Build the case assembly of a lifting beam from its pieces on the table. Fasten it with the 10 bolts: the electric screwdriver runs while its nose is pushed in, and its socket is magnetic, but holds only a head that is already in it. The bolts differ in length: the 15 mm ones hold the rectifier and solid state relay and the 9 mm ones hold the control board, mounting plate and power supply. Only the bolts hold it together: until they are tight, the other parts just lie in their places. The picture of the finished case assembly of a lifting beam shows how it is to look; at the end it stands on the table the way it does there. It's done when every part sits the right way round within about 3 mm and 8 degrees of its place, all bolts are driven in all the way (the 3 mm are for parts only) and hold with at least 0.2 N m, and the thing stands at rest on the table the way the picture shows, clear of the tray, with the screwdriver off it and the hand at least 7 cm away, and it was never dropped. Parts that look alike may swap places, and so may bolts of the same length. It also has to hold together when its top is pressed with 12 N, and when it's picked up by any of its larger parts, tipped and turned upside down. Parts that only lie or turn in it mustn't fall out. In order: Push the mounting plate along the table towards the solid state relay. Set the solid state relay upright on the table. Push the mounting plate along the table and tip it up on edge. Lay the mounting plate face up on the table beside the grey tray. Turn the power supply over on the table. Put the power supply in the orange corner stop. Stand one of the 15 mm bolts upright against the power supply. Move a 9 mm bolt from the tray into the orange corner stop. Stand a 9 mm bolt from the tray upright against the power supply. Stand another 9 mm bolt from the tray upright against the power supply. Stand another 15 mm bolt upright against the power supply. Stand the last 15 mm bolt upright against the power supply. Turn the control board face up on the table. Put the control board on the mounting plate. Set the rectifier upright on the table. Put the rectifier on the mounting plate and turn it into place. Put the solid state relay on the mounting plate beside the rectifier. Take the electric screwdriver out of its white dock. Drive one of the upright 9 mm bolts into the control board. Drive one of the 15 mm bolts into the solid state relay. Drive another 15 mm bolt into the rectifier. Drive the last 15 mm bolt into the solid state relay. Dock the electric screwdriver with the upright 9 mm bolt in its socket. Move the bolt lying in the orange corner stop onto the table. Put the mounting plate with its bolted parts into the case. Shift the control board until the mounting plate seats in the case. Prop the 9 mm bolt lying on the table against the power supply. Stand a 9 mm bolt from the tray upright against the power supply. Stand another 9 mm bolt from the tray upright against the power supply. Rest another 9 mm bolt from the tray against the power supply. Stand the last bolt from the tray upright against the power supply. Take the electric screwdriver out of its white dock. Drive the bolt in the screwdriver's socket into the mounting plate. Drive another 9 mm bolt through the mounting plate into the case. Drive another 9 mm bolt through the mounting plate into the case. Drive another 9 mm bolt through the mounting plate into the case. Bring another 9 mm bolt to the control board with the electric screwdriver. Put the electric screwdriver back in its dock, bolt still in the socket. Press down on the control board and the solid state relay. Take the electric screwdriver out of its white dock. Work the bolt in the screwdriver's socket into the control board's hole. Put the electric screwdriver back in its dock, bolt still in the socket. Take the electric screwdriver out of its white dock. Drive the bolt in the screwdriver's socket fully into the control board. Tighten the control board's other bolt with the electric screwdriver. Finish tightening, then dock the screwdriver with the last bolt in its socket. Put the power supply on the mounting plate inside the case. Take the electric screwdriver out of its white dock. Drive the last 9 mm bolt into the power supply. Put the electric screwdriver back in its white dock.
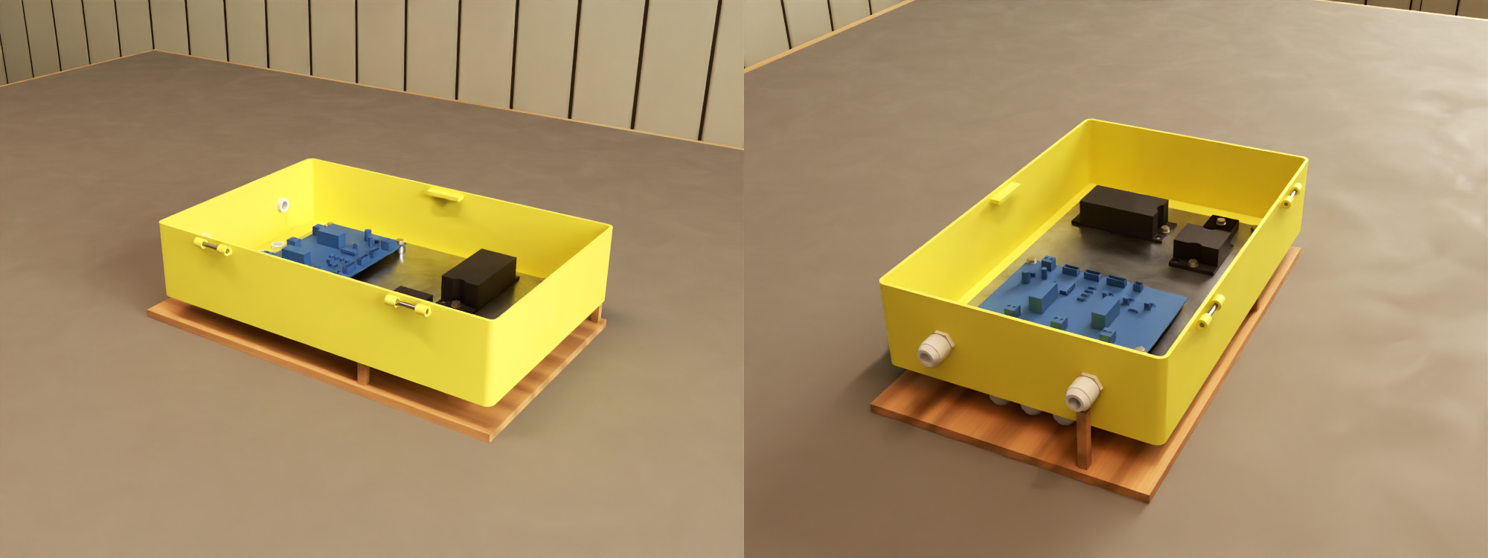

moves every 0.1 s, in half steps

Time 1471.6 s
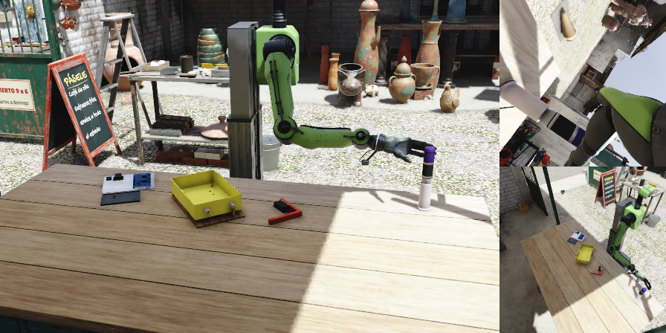C521 R646659673552509415585506552096t515488623i521606624m504606625r487607622e532646724

hold
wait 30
R504502494500502500500
R514508478501506502500
R523512460501512502500
